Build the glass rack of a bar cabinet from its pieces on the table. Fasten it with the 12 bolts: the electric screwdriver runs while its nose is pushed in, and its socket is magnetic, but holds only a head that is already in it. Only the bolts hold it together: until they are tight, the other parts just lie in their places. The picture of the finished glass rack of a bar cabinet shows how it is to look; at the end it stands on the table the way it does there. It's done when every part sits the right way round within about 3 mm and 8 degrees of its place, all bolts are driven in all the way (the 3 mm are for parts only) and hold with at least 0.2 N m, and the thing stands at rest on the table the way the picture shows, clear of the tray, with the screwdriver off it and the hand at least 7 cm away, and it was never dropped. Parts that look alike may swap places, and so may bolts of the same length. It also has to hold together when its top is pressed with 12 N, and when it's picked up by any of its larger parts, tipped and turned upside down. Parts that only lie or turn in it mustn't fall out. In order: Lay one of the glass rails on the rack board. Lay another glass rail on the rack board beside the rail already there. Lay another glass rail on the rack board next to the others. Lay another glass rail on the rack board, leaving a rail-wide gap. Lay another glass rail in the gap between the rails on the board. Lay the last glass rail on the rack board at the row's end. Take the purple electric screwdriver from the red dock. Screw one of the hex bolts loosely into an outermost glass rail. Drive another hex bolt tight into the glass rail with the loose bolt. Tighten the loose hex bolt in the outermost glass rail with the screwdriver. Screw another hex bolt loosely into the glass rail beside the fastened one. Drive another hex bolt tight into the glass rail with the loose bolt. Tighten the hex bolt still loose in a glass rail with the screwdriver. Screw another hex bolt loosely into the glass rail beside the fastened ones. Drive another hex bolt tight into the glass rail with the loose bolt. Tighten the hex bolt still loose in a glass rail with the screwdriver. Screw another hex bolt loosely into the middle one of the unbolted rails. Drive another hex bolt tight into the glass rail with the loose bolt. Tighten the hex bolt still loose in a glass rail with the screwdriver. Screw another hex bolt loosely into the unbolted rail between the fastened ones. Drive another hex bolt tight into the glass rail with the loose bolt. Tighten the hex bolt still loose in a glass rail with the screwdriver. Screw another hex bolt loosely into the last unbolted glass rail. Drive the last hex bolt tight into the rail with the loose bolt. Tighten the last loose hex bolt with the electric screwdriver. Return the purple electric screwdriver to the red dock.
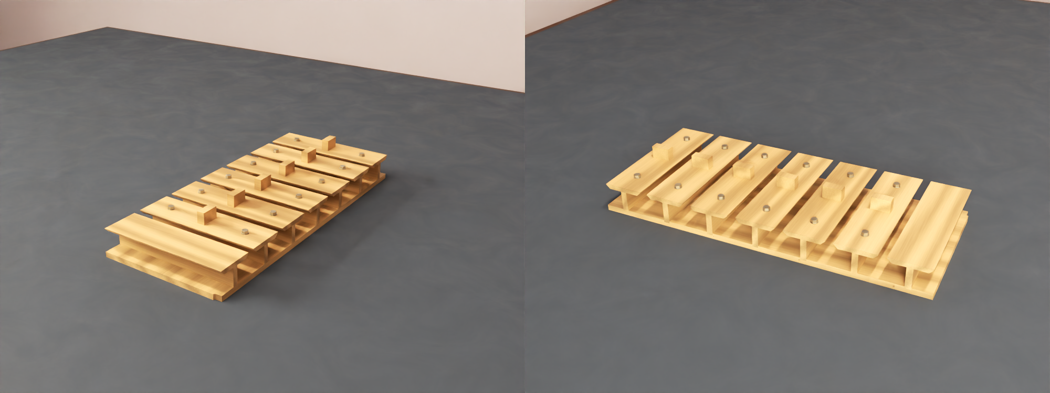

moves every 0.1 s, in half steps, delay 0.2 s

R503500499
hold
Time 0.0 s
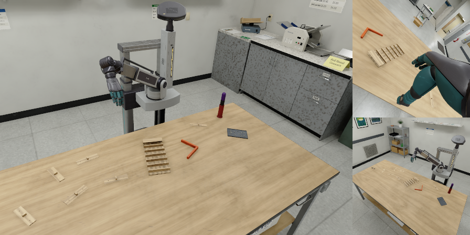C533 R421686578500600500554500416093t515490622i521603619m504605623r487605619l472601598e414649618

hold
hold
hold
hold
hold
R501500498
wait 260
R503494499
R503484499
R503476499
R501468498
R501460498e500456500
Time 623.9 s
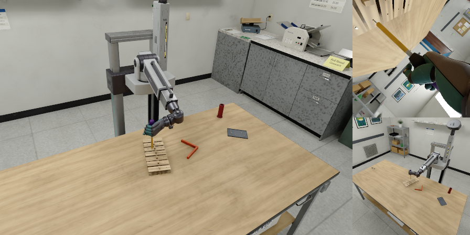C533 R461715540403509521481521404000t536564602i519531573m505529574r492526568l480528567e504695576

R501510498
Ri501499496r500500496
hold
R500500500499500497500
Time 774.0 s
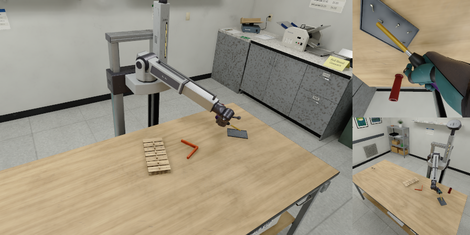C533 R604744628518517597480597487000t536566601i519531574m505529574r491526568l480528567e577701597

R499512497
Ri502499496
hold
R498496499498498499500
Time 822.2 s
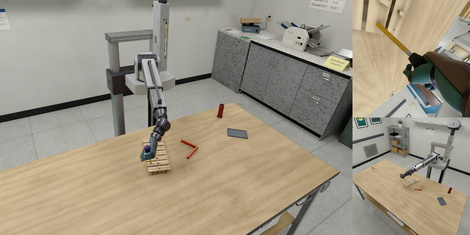C533 R463728494412534467547553429000t536564602i519531574m505529574r492526568l480528567e488688551

R501486498
R500482500
R500488500t498501499i501499495l502501486
hold
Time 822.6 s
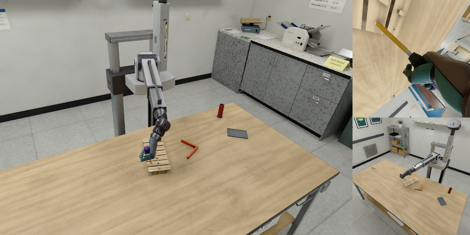C533 R463727493412535468547554430000t536564602i519532574m505529574r492526568l480528567e488686550

R501498498r499500496
Rt497502499
hold
Rr500499496
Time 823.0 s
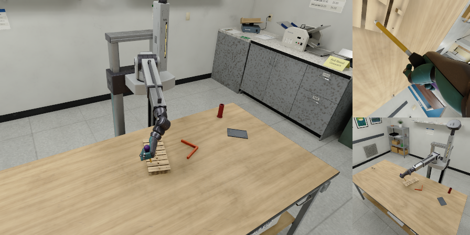C533 R463726493412534468547554430000t536565602i519532574m505529574r492526568l480528567e488686550

hold
hold
hold
Rt497503500
hold
hold
hold
Rt496503498i501498495
hold
Rr500500497
Rt497503498
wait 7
Rt498503498l503501485
hold
hold
Ri501499494
hold
Rl502501486
Rr500501496
hold
hold
hold
hold
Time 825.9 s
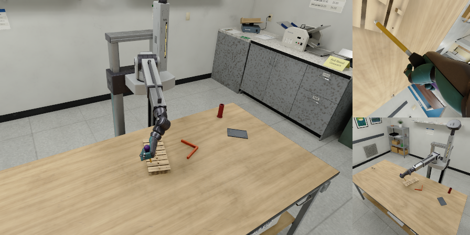C533 R463726493412534468547554430000t535565601i519532574m505529574r492526568l480528567e488686550

Rr500500496
hold
hold
hold
Rt498502499i502499495
hold
Rr500499496
Rt498502499
hold
Rt499502499
hold
hold
hold
hold
Rl501500486
hold
hold
Rl502501486
hold
hold
Ri501499494r500500497l502501486
hold
hold
hold
hold
Rl503501485
Rt499503500i500498494
hold
hold
Rl502501486
Rt498503498
hold
Rt498503497r499501496
Ri501499495
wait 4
R502498501r500500496
R518494508504496495500
R540490514506492492500
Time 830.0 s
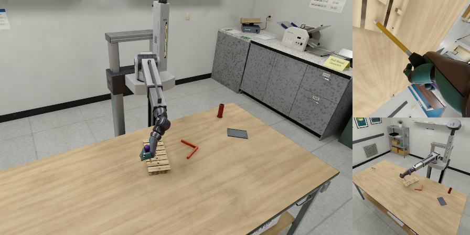C533 R463726493412534468547554430000t536566601i519531573m505529574r491526568l480528567e488686550

R564496524507488488500l502500486
R581502534509484484500
R591506538510480480500
R593506536510478480500r501499497
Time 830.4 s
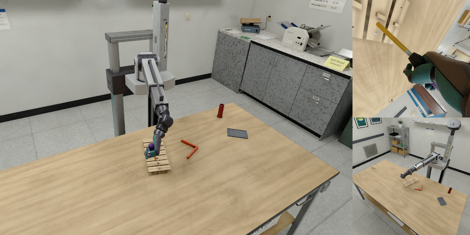C533 R474725498417541463555554436000t536566601i519531573m505529574r491526568l480528567e494682556

R594506535510480480500
R594506535512480481500
R593508536513478479500
R593508536511478479500i502499495
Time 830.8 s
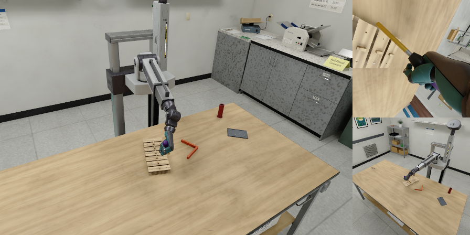C533 R495727506430555455571550450000t536566601i519531573m505529574r492526568l480527567e502679563

R594506535510478480500l502501486
R594506535510480480500
R594508535510480480500t498502499i501499495r499500496
R594508535510478480500t498501500
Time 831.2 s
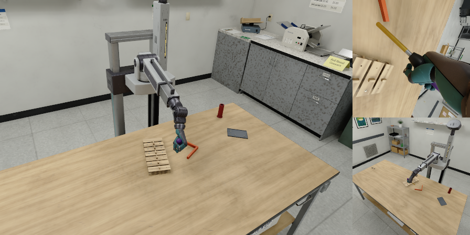C533 R516729514446567449584543466000t536566601i519531574m505529574r492526568l480528567e510678568

R594506535510478480500t498500500
R594506535510478480500
R594508535510480480500t498501500
R593508536510480480500
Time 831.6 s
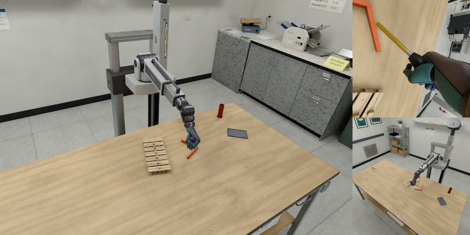C533 R538731522463576446593533483000t536565602i519531574m505529574r491526568l480528567e519678572

R593506536510480480500t497502500
R591506536508480480500
R592506534508480480500
R592508534511482479500t498501499
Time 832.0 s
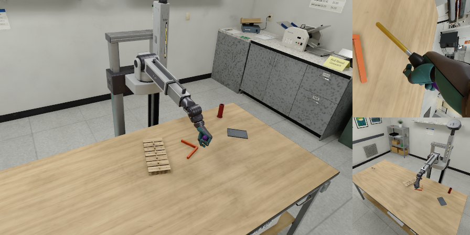C533 R559733530482583447598521499000t536564602i519531574m505529574r491526568l480528567e528680574

R592508534511482479500i500499495
R593508532508482480500t498502499
R592508534508482480500r500501497
R592508534508484480500
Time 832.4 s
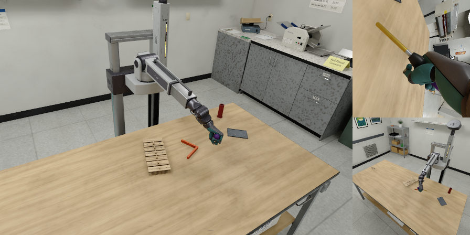C533 R580735538501587452599506513000t535564602i519531573m505529574r491526568l480528567e539684575

R592508534508484482500t498502499i501499495l503501486
R595508533508484482500
R593506532508486480500t497503499
R594506535510486480500
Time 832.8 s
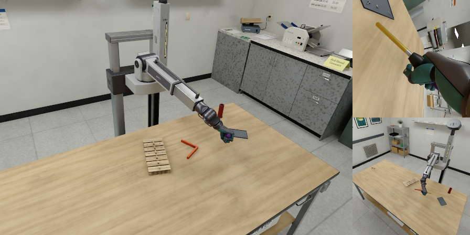C533 R601737546518589457596493525000t535564602i519531573m505529574r492526568l480528567e551689575

R594508535510488480500l502501486
R595510533508488480500
R591510531508488482500t497503498r501500496
R591510531508490482500
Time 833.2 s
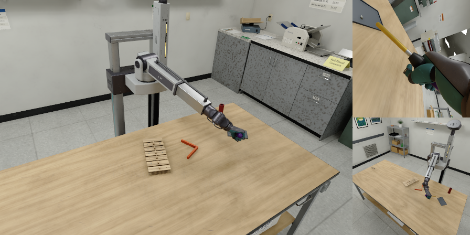C533 R623739554534588465592478533000t535565602i519531574m505529574r492526568l480528567e565695576

R584520528508492482500i502499495
R572534525506494485500
R551550519505494489500
R531560509503496493500r500499496
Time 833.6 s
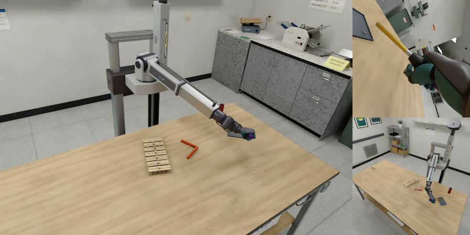C533 R642743561547584472586465538000t534565602i519531574m505529574r492526568l480528567e579704577

R514556504
R504542502501500498500
R500522500r499500496
R498504499
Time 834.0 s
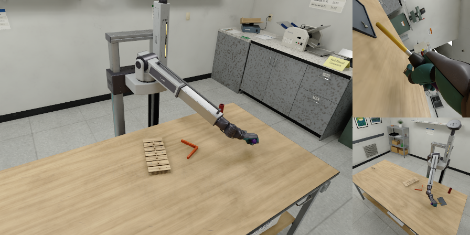C533 R649755564551582475583461539000t534565602i519531574m505529574r492526568l480528567e583716577

hold
Rt498503498
hold
R498498499501500503500
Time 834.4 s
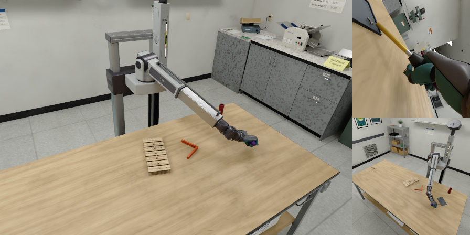C533 R649757564551582475583460539000t534565602i519531574m505529574r491526568l480528567e583717577

Rt498503499
hold
Rr500500497
hold
Rl502501486
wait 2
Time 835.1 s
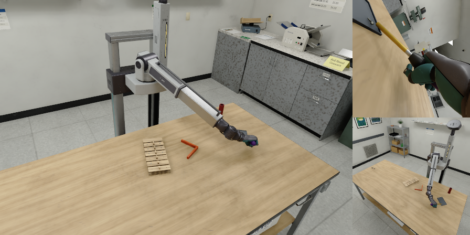C533 R649757564550583475583461539000t535565602i519532573m505529574r491526568l480528567e583717577

Rt497503498
hold
hold
hold
hold
hold
hold
Rt498503499
Rr501501497
hold
hold
hold
hold
Rt498503498r499500496
Ri501499494
hold
hold
Rt499503499
hold
hold
hold
Rt498503498
Rr500499496
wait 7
Rr500500497
hold
hold
hold
R500502500t499502498
R499506502
R498506504i502499495
R498506506
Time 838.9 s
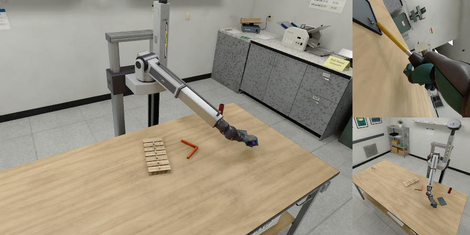C533 R649758564550583475583461539000t536566601i519532573m505529574r492526568l480528567e583718577

R498504506
R498502506
R500500506t498502500
R500500506i501499495
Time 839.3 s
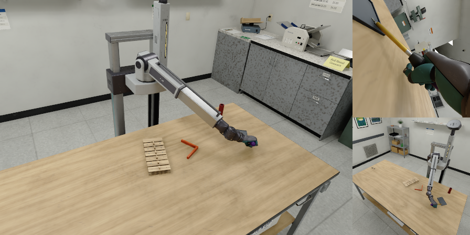C533 R649760566550583475583461539000t536566601i520531573m505529574r492526568l480528567e583719578

R499498508r500501497
R497496512
R498496516t498502499i500499495
R499498519
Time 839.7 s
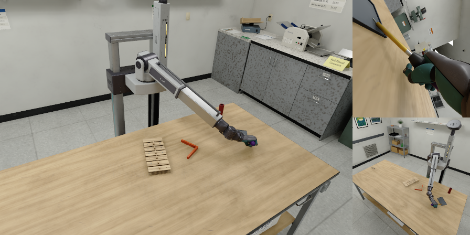C533 R649760568550583475583461539000t536565602i520531574m505529574r492526568l480528567e583719580

R500498522
R501496524r500500496
R501496524
R499498523
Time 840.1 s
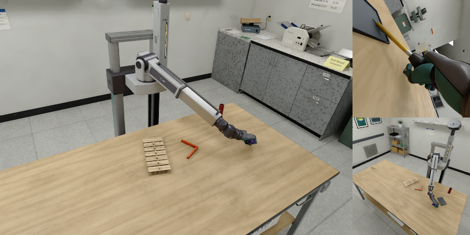C533 R649760573550583475584461539000t536565602i519532573m505529574r492526568l480528567e583719585

R496498520
R495496517500502500500
R493498512500506500500
R491498511500508500500l502501487
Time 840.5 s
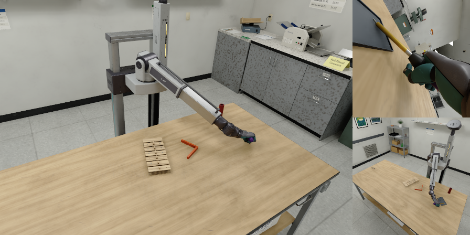C533 R649760577550583474584461538000t536565602i519532573m505529574r492526568l480528567e582719590

R492498510500506500500
R492498508502504501500t498503499r500499496
R494498504502504501500
hold
